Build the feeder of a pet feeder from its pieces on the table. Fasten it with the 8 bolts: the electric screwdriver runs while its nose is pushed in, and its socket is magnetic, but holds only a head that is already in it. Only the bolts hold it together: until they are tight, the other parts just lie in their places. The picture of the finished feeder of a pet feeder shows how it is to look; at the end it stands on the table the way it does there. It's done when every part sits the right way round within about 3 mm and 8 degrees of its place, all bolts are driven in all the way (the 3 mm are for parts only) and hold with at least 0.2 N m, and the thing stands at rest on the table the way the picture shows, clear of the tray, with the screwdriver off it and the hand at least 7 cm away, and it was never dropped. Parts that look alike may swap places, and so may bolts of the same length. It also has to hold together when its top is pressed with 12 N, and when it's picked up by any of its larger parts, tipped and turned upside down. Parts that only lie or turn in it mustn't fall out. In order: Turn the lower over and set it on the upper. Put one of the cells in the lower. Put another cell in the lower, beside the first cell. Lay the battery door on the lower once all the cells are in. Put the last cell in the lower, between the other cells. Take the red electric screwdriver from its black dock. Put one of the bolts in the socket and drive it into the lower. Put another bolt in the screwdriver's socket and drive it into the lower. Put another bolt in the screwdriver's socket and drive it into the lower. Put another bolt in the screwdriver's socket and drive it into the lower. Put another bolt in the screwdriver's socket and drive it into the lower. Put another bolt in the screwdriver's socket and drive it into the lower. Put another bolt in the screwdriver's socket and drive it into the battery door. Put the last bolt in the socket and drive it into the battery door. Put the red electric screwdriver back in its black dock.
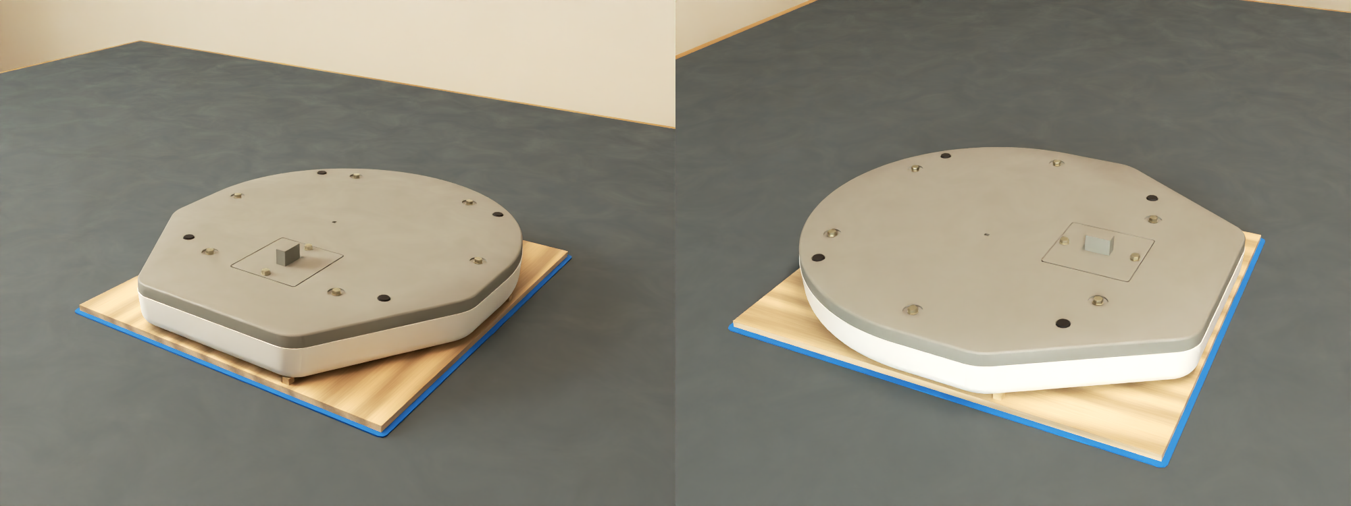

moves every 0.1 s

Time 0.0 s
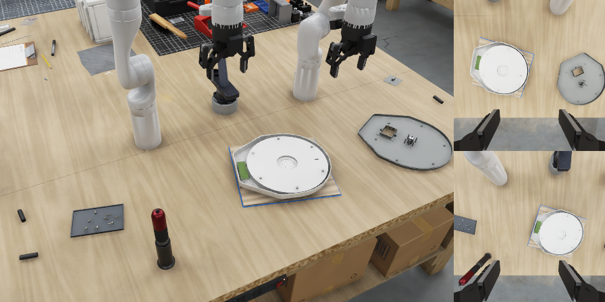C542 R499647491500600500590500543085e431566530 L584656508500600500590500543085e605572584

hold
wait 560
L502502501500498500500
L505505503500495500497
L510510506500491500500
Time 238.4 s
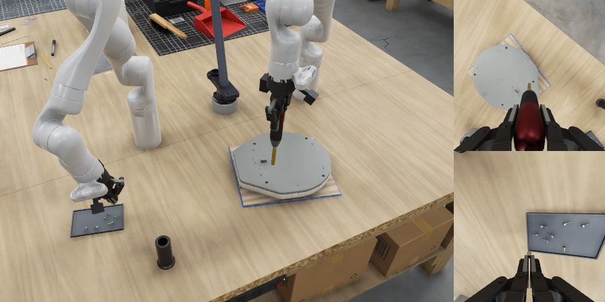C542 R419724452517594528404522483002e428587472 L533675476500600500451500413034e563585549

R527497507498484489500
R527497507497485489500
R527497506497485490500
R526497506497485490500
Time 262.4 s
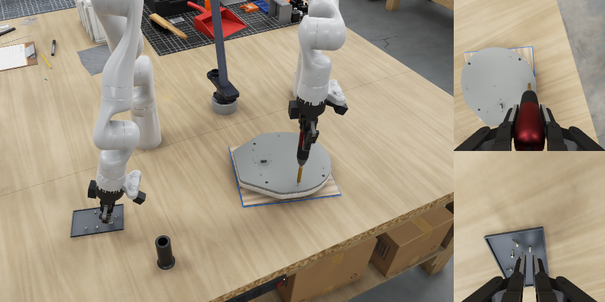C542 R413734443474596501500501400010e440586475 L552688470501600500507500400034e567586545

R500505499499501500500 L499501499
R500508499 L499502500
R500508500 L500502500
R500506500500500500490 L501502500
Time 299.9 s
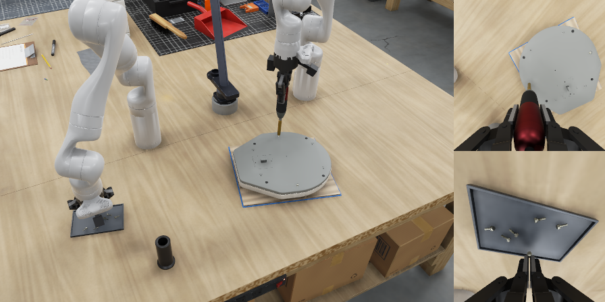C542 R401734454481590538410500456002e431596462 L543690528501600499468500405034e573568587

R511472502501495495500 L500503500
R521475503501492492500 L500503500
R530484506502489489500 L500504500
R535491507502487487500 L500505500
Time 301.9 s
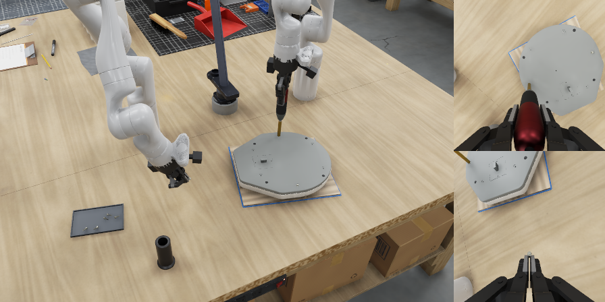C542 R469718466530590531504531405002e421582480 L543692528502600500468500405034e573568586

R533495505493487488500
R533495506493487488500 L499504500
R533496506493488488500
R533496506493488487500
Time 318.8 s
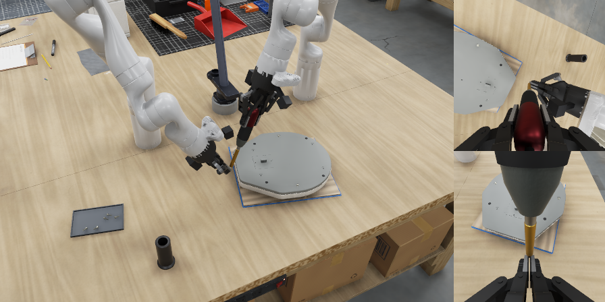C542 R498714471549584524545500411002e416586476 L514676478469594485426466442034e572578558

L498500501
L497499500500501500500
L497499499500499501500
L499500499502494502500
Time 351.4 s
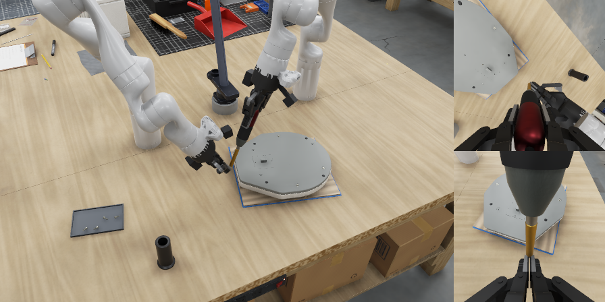C542 R498714471550583525546499411002e411588473 L514676479469594485451471417034e569578559

L498498499
L499497498
L500498498
L501498499
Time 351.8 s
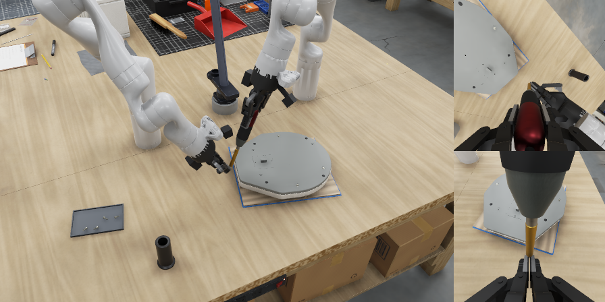C542 R498714471550583525546499411002e411588474 L514676478470594486451472417034e569578558

L502499499
L502499500
L502499501
hold
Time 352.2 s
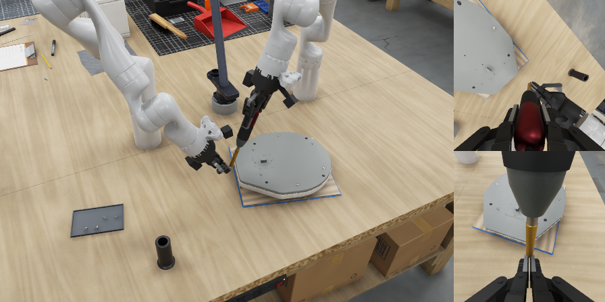C542 R498714471550583525546499411002e411588473 L514676478469594486451472417034e570578558

L501499502
L500498502
L500498501501497500500
L500498499503492501500
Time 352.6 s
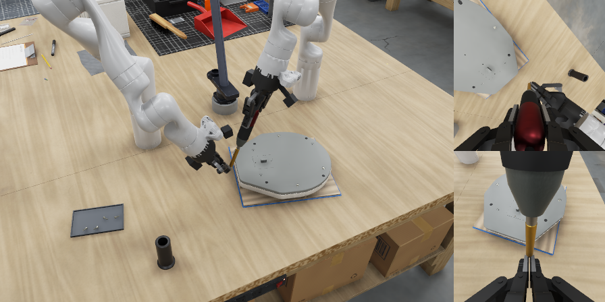C542 R498714471550583525546499411002e411588473 L514676479469594485453472417034e569577559

L500498498504488502500
L500499500504486502500
L499499501503489501500
hold
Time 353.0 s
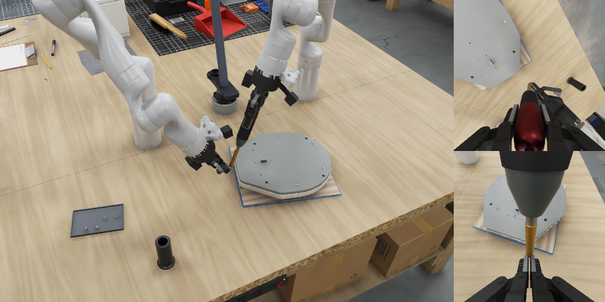C542 R498714471550583525546499411002e411588473 L514676478470594485469475408034e568577560

hold
hold
hold
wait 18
L501498500500499500500
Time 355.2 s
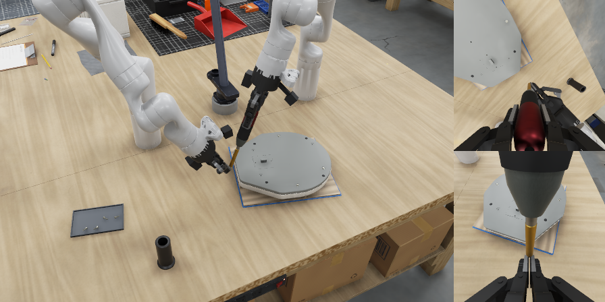C542 R498714471550583525546499411002e411588473 L514676478470594485469476408034e568578559

hold
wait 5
L500499500
R500501500500500500514
R500501500500500500504
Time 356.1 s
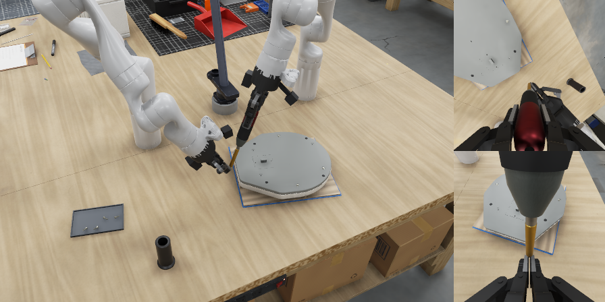C542 R498714471550583525546499411002e411588473 L514676478470594485470476408034e568577560

hold
L500498500
hold
hold
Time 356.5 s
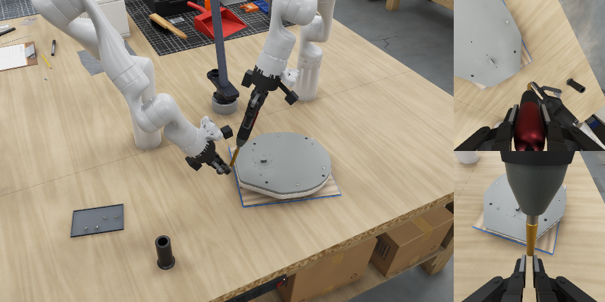C542 R498714471550583525546499411010e411588473 L514675478470594485470476408034e568577560

R498497499
R495492498
R490485495501501501500 L501497501
R483479493502504502500 L503493503
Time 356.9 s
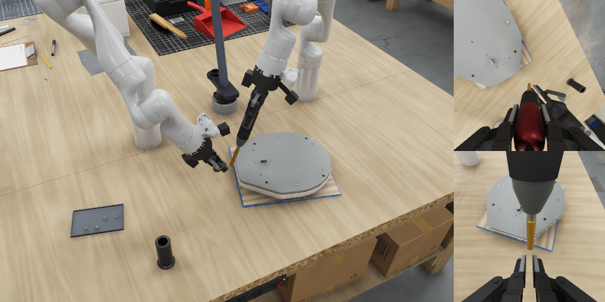C542 R495709470550583525545500410010e410586477 L514675479470594485470476408034e568577560

R479479490504508503500 L505492510501500498500
R478485490506513504500 L505497521503500494500
R480493492508516505500 L505504533504500491500
R482497494508516505500 L507507542505501488500
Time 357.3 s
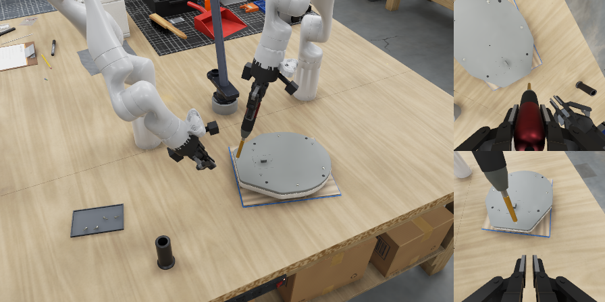C542 R486704466550584523526510404010e408581486 L517675489479597489468483407034e566575564

R484500495508516505500 L510508546506500487500
R485501496508517505500 L509511548507500486500
R486503497508517505500 L508515541506500487500
R486504496508517505500 L505521530505501491500
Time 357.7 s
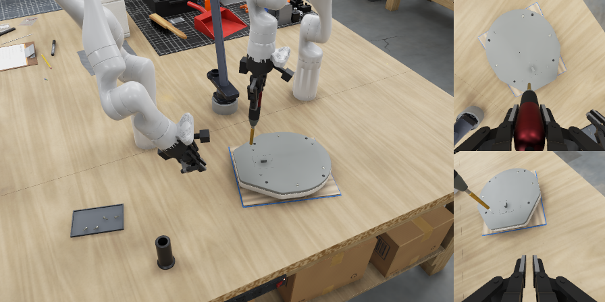C542 R480705465549585521501523403010e408579490 L520680507498600497466496406034e563573571

R486504496507517505500 L503523518503500495500
R487503496507517505500 L501519508502500498500
R487503497507516505500 L499510503
R487504497507516505500 L500504500
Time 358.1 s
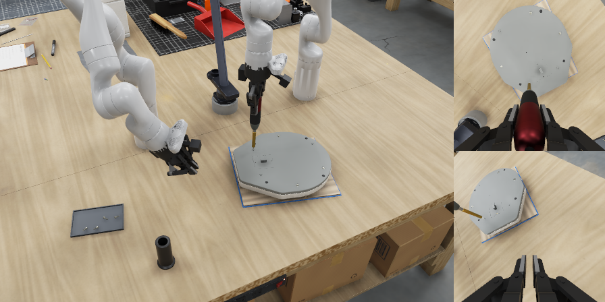C542 R474706463548586518476532408010e410577492 L521687510500600499466500406034e560574570

R487504497507517504500
R487504496507517504500
R486504496507517504500 L500499500
R487504496507517504500
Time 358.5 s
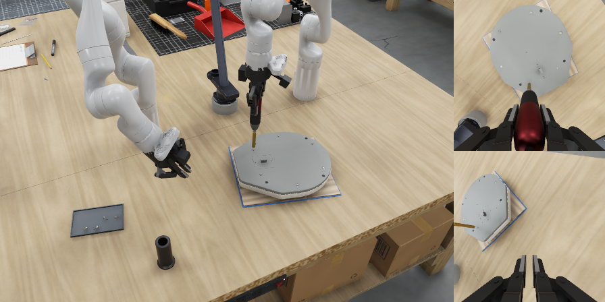C542 R468708462547587515452539421010e411576494 L521687510500600499466499406034e560574570

R487504496507517504500 L499499500500500499500
R488503496507517504500
R487503496507517504500
R487504496507518504500 L501499500
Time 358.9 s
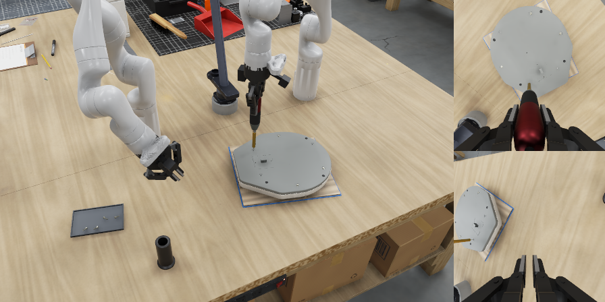C542 R463709460546588513432544441010e412576494 L521688510501600499466500406034e560574570

R487504496507518503500
R487504497506517503500
R486503497506517503500
R487503497507517503500
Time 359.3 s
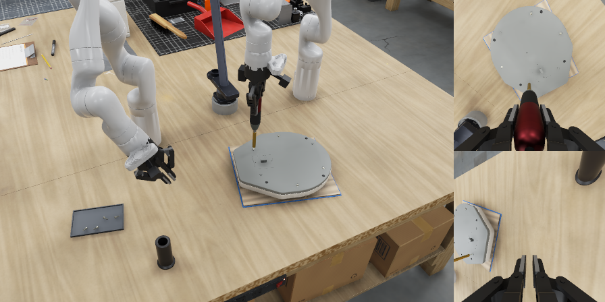C542 R457711459545589509418545465010e413575495 L521687510501600499466500406034e560574570

R487504496507518503500
R487505496506518503500
R487505496506517503500
R487504496506517503500
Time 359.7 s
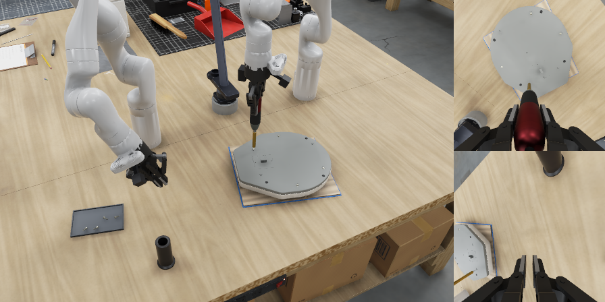C542 R452713457544590507411544492010e413575495 L521687510501600499466500406034e560574570

R487504496507518502500
R488503496506518502500
R487503496506518502500
R487503497506518502500
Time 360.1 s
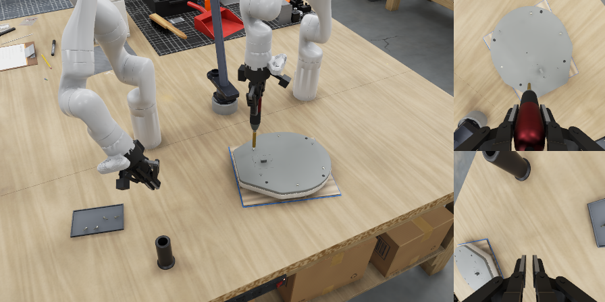C542 R446714455543590504411541520010e414575495 L521687510501600499466500406034e560574570

R486504497506518502500
R486505496506517502500
R486504496506517502500
R487503496506518502500
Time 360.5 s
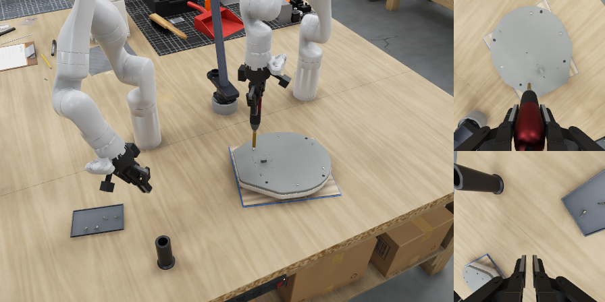C542 R441716454541591501419536546010e414576494 L521687510501600499466500406034e560574570

R488503496506518502500
R487504496506518501500
R487504496505518501500
R487504496505518501500
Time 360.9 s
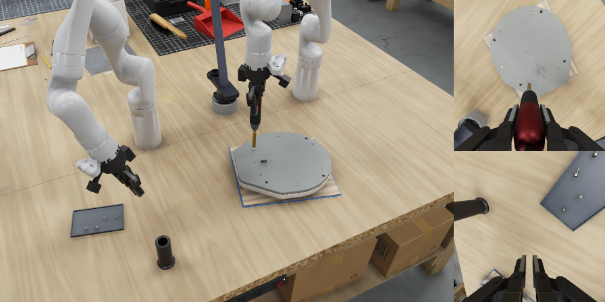C542 R435718452539592498433530568010e414576493 L521687510501600499466500406034e560574570

R487504497505518501500
R487504496506518501500
R487503496506518501500
R487504496505518500500
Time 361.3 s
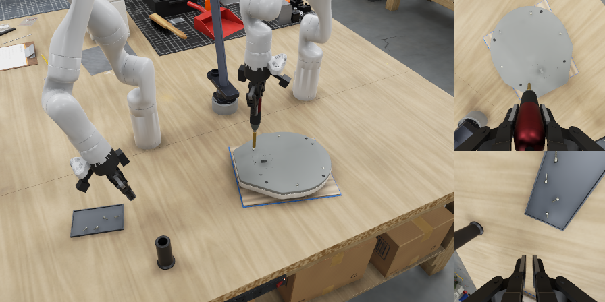C542 R430719451538593495454523586010e414577491 L521687510501600499466500406034e560574570

R486504496505518500500
R486504497505519500500
R487503496505518500500
R486504497505518500500
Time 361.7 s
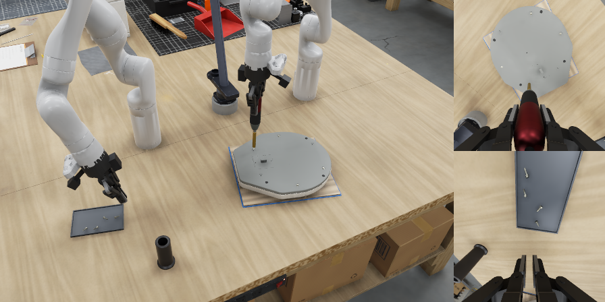C542 R424721449536593492479516596010e414578490 L521687510501600499466500406034e560574570

R486504496505518500500
R487504497505518500500
R488504497505518500500
R487505496505518499500
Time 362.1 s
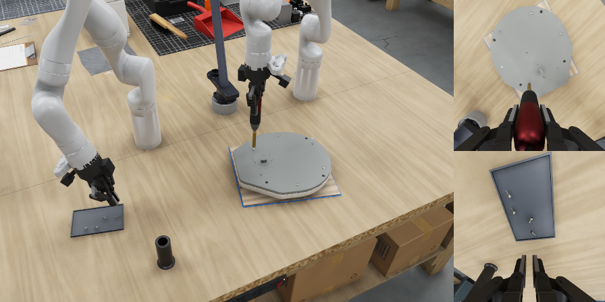C542 R418722448534593490505509599010e414579487 L521687510501600499466500406034e560574570

R487507496504519499500
R486510496504519499500
R488515497504517499500
R488521497504515500500
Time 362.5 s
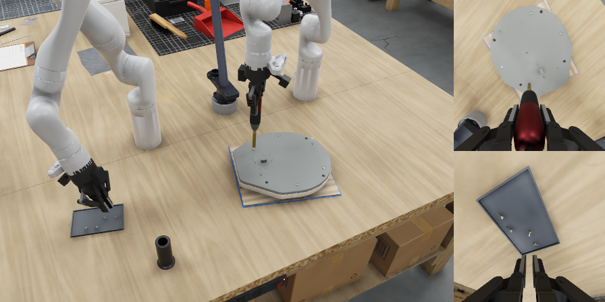C542 R413728446533594487531503595010e411581483 L521687510501600499466500406034e560574570

R492522499503510500500
R496519500501505500500
R499512500
hold
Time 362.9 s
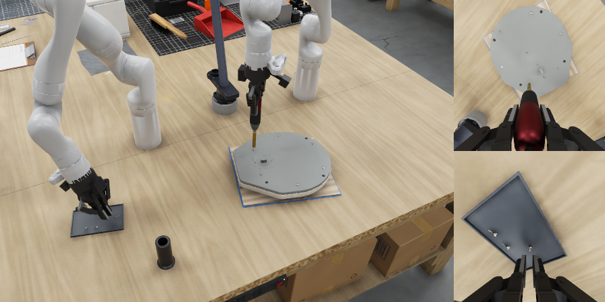C542 R411735446532594486538501593010e407586477 L521687510501600499466500406034e560574570

R500501500
hold
hold
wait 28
L500500500
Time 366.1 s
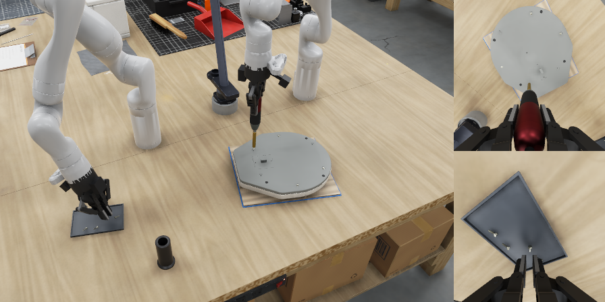C542 R411735446532594486538501593010e407586477 L521687510501600499466500406034e560574570

R500502500500501500500 L499501500
R500504500501503500500 L499502500
R500507501501503500500 L499503500
R499507501500503500500 L500502500
